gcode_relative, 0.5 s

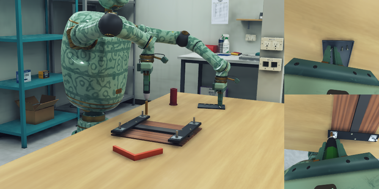R 376 -125 166, 0 0 -100, 35 -94 0, 30. L 594 366 17, 1 0 -100, 7 -100 0, 9. Base. Camera 1164 -1779 502, -43 88 -20, 90 44 2

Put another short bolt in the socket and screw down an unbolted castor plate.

T1 G91 G1 X0.0 Y0.0 Z0.0 A0.0 B0.0 C0.0 S0.5
T2 G91 G1 X-0.4 Y-4.6 Z-1.0 A-0.1 B0.0 C8.9 S7.8
